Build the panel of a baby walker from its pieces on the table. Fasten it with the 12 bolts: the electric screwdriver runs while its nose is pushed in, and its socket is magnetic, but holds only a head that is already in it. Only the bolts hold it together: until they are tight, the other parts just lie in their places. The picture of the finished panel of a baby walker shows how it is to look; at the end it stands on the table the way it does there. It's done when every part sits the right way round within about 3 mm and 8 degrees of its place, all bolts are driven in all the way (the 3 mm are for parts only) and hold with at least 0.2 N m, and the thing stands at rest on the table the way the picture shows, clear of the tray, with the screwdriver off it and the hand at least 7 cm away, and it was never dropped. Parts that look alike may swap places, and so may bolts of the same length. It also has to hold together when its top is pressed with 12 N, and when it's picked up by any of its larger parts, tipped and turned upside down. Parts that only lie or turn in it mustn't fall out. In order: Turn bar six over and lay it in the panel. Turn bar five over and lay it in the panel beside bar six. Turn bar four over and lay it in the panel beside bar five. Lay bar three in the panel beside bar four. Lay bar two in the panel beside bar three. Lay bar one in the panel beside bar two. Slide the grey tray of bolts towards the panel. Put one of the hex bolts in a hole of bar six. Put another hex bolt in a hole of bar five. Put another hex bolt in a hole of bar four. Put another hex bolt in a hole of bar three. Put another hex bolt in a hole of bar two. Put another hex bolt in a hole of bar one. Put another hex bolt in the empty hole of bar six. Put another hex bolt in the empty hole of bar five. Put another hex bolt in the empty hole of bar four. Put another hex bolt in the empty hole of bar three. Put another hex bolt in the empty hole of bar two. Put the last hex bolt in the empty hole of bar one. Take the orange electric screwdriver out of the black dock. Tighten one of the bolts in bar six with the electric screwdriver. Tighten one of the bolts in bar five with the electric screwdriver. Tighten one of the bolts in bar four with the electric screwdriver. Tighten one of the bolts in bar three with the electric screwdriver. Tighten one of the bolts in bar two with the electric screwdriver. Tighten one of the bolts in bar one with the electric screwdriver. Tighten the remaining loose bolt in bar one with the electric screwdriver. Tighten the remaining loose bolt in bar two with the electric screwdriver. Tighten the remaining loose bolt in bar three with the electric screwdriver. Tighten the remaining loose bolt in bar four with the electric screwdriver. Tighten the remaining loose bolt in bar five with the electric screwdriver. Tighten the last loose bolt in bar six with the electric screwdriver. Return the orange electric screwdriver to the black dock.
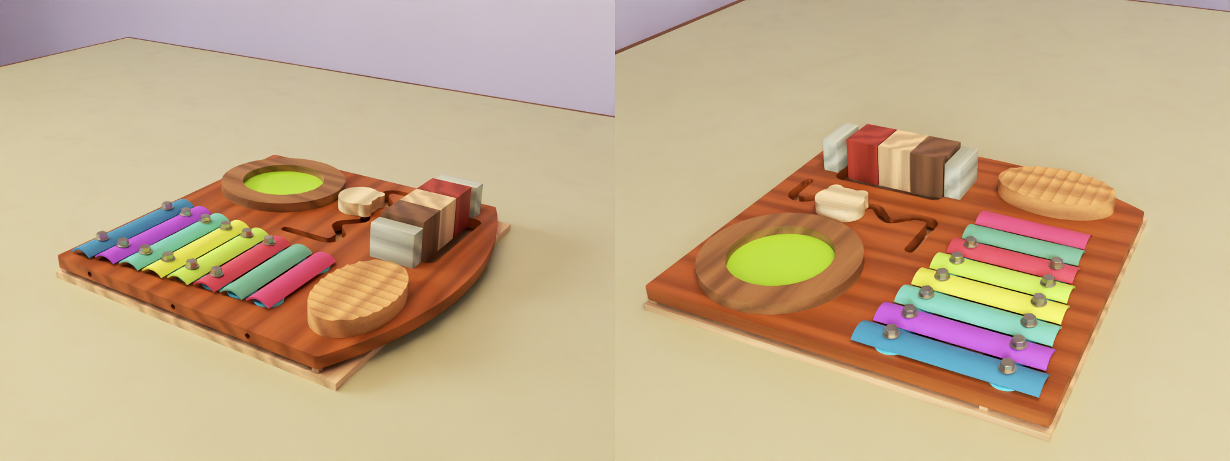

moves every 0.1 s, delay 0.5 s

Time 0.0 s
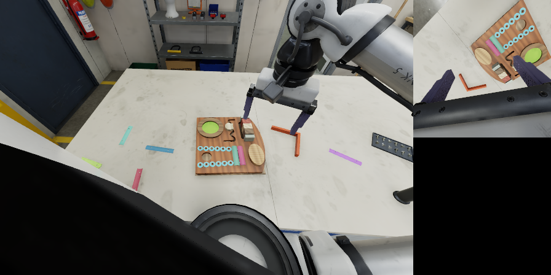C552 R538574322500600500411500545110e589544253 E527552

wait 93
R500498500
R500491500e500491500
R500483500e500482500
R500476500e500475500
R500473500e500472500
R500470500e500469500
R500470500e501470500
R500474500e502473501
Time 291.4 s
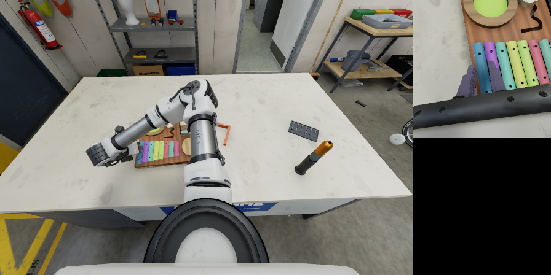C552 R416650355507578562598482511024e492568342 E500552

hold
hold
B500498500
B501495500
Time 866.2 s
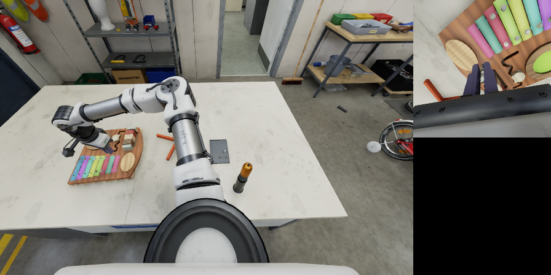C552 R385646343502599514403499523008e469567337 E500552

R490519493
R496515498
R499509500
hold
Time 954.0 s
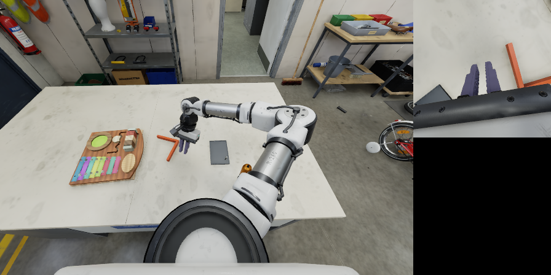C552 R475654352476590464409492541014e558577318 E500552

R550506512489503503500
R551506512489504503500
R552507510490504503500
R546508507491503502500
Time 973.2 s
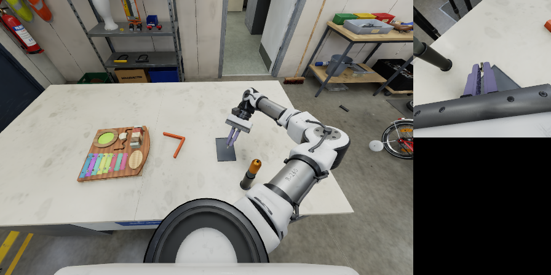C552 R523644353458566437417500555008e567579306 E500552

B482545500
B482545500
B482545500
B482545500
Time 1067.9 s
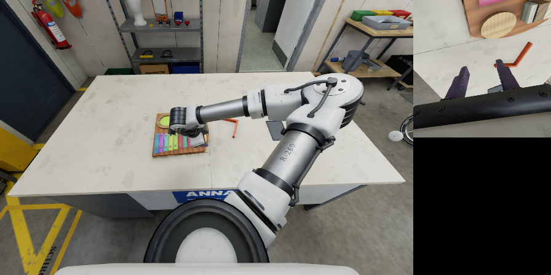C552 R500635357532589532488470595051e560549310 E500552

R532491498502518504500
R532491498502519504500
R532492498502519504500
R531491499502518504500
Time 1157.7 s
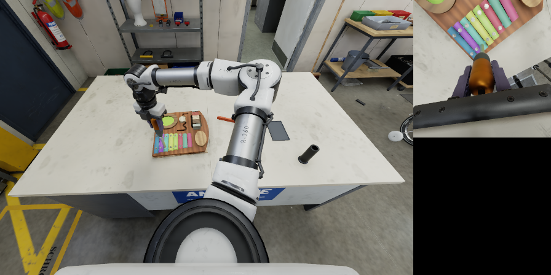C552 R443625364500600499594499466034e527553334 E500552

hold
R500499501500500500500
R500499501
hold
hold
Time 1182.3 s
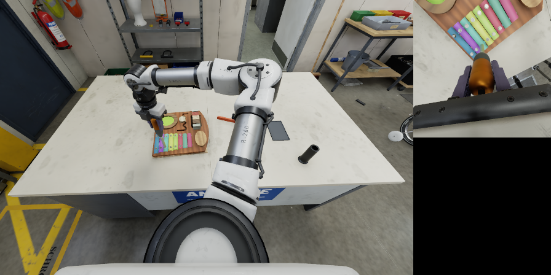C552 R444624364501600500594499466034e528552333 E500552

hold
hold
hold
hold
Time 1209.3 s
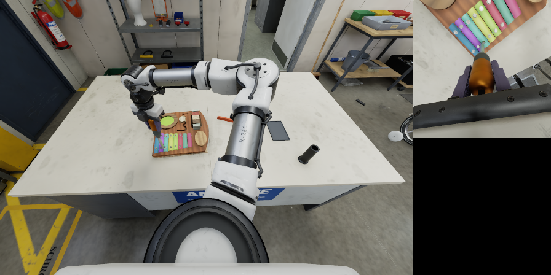C552 R441625362500600500594500466034e526552334 E500552

hold
hold
hold
hold
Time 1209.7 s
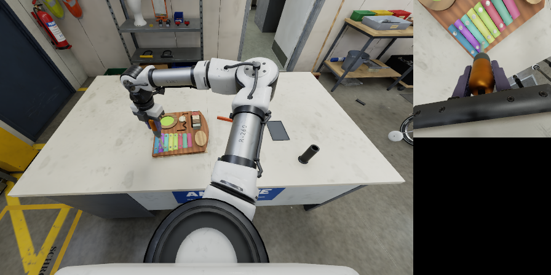C552 R442625362501600500594499466034e526552334 E500552

hold
hold
hold
hold
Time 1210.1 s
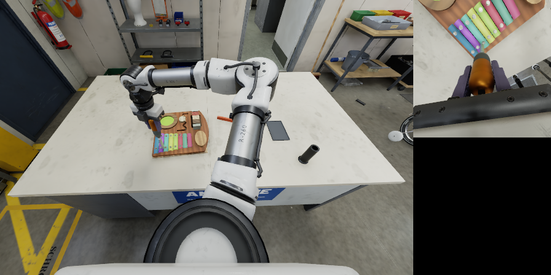C552 R441625362501600500594499466034e526552334 E500552

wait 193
R501495501
R503491501
R506493503
R507499504
hold
hold
hold
hold
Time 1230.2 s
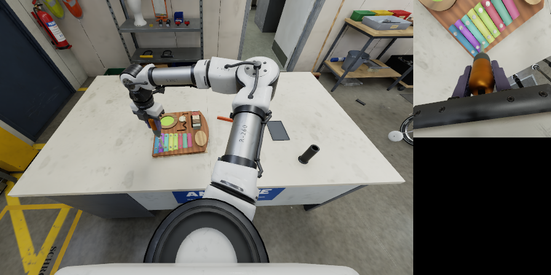C552 R442623363501600500594499466034e527551333 E500552

hold
hold
hold
hold
hold
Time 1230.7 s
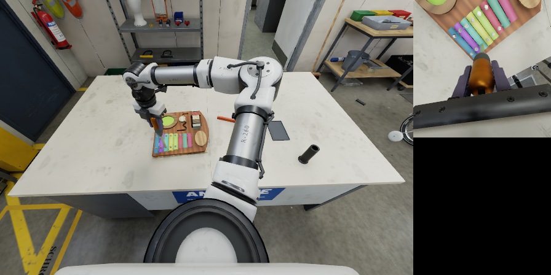C552 R444624364501600500594499466034e528551333 E500552

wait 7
R501499500
hold
R501500500
R500501499
R500501499
R500501500
hold
hold
R500500501
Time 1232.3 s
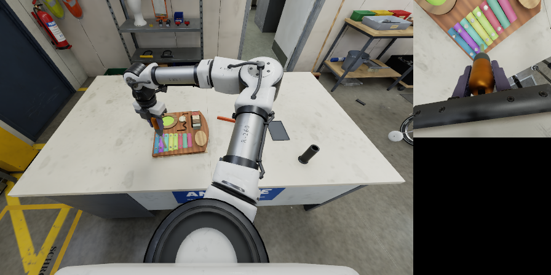C552 R444624364501600500594499466034e528552333 E500552

hold
R499501501
R499502500
R500501500
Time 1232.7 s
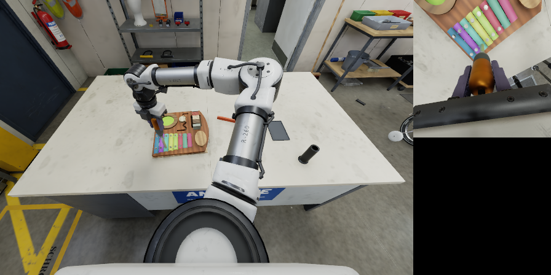C552 R444624364501600500594499466034e528552333 E500552

R500501500
hold
R500502500
hold
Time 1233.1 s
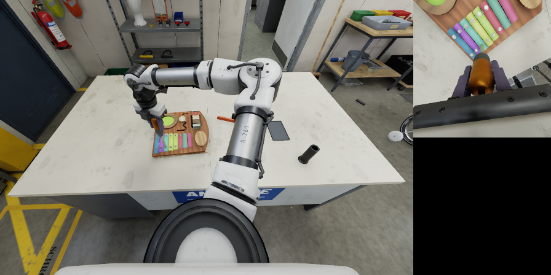C552 R444625364501600500594499466034e527552333 E500552

R500503500
hold
hold
hold
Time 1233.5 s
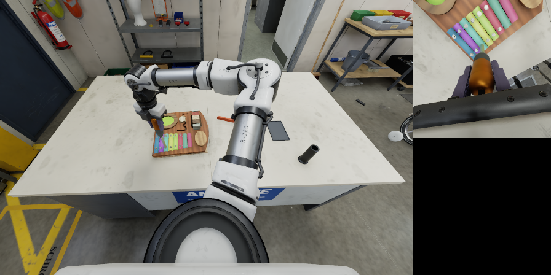C552 R444626364501600500594499466034e527553333 E500552

R500503500
hold
R500504500
hold
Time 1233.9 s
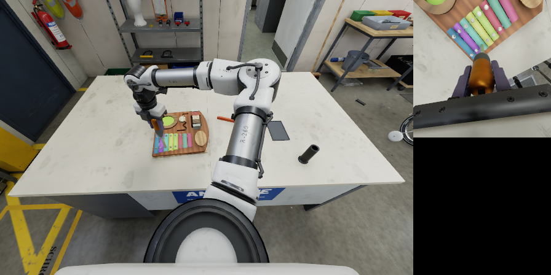C552 R444626364501600500594499466034e527553334 E500552

R501504500
R501504501
hold
hold
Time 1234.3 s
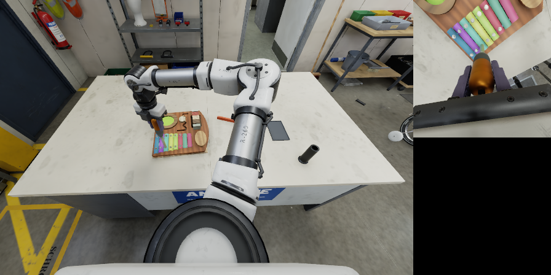C552 R444626364501600500594499466034e527553334 E500552

hold
R500504500
hold
hold
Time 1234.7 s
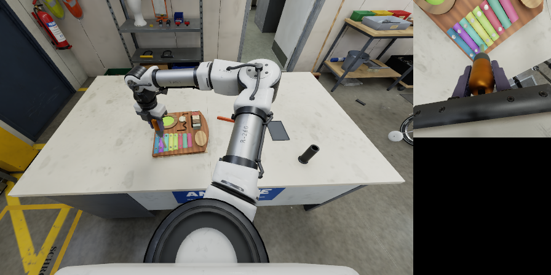C552 R444626364501600500594499466034e527553334 E500552

R500504500
hold
hold
R500504501
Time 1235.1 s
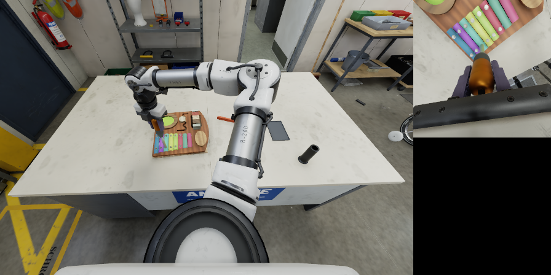C552 R444626364501600500594499466034e527553334 E500552

hold
hold
R500504500
hold
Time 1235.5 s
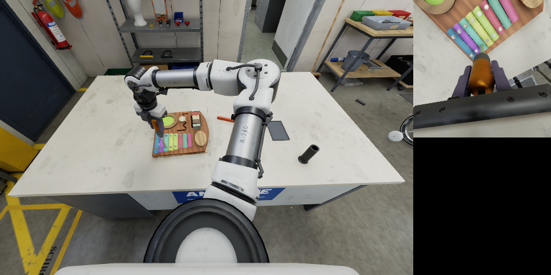C552 R444627364501600500594499466034e527553334 E500552

hold
hold
R500504500
hold
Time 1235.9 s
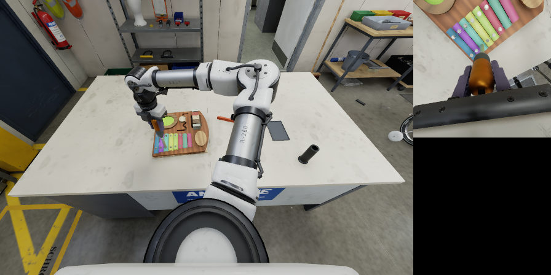C552 R444627364501600500594499466034e527553334 E500552

hold
hold
hold
R500504500
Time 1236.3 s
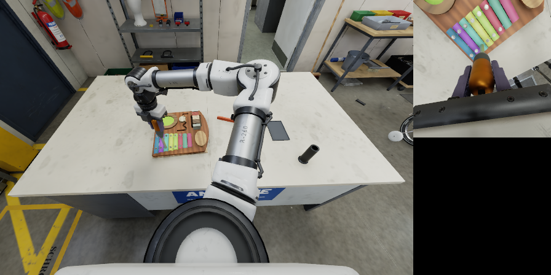C552 R444627364501600500594499466034e527553334 E500552

R500503500
hold
hold
hold
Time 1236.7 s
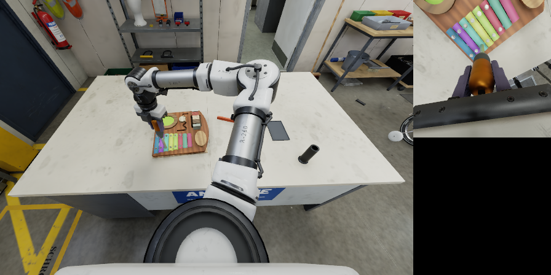C552 R444627364501600500594499467034e527553334 E500552

hold
hold
hold
hold
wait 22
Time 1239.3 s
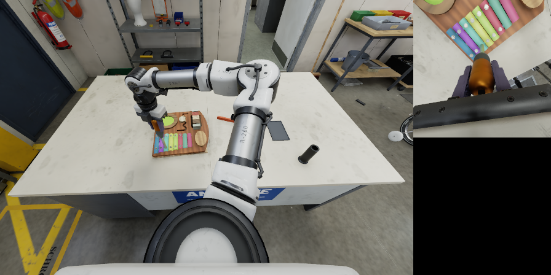C552 R444627364501600500594499466034e527553334 E500552

hold
hold
hold
hold
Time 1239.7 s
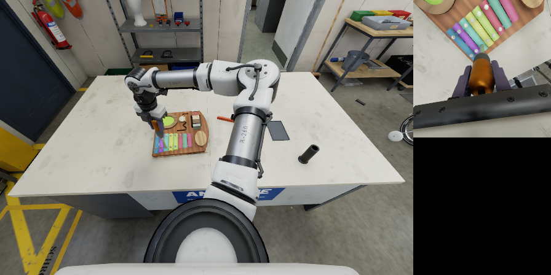C552 R444627364501600500594499466034e527553334 E500552

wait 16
R500499501
R500492501
R497489501
R491486500
R486492499
R486499498
R490503498
hold
hold
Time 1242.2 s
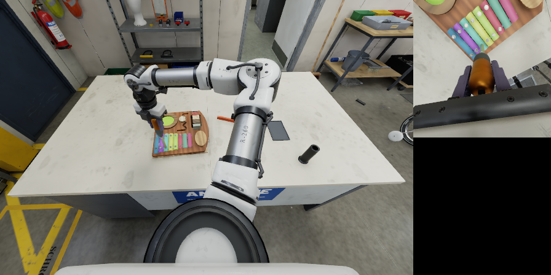C552 R443624364501600500594499466034e526552333 E500552

hold
hold
hold
hold
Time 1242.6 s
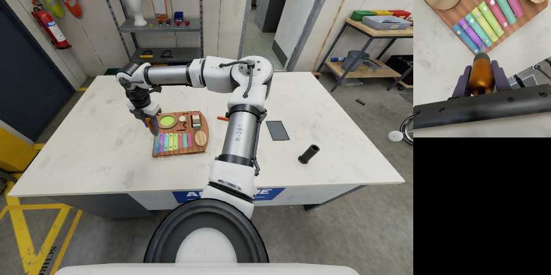C552 R438624364501600500594499466034e522552335 E500552

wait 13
R500498500
R499497500
R499499499
R499501498
R500501499
R500500500
hold
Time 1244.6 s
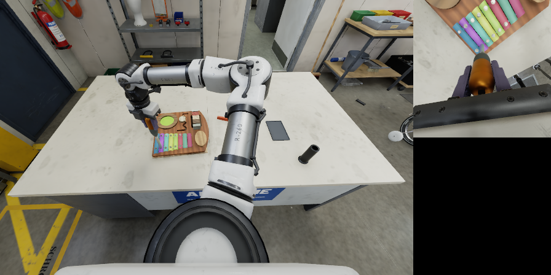C552 R438624364501600500594499466034e522552335 E500552

R500499499
R500499499
R500500499
R501501499
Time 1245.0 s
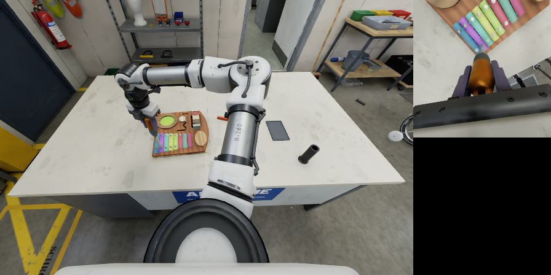C552 R438624363501600500594499466034e522552335 E500552

R501502499
hold
R500503499
R500504499
R500505499
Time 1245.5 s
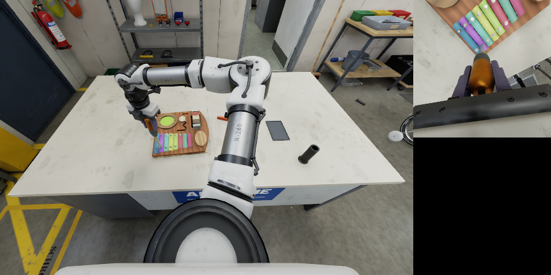C552 R438624363501600500594499466034e523552335 E500552

R500505499
R500505499
hold
hold
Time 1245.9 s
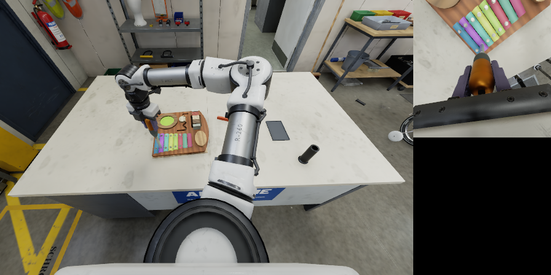C552 R438625363501600501594500466034e523552335 E500552

R500505499
hold
hold
hold
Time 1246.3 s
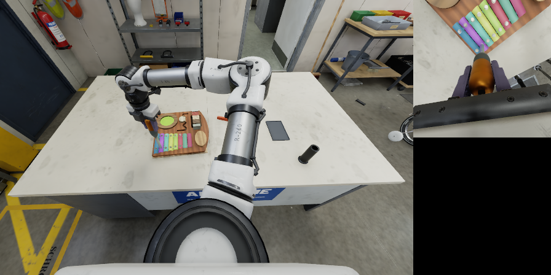C552 R438625363501600501594500466034e522552335 E500552

R500505498
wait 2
R500505499
hold
R500506499
R500500500499500500500
hold
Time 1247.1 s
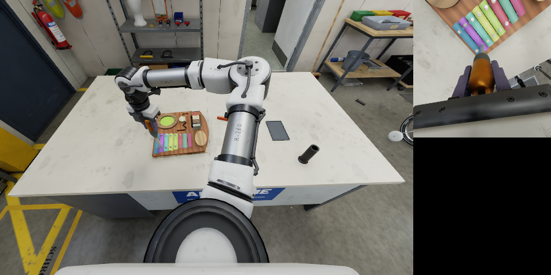C552 R438626363501600502594499466034e522552335 E500552

hold
hold
R500502499
hold
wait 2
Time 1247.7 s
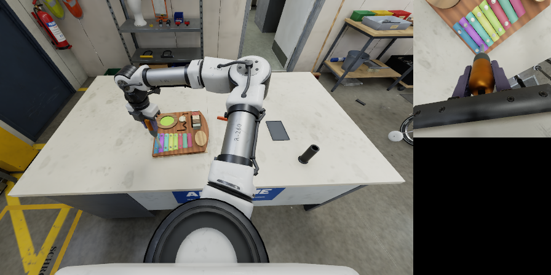C552 R438625363501600501594499466034e522552335 E500552

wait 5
R501501498
R501500498
R501500498498500500500
hold
hold
hold
hold
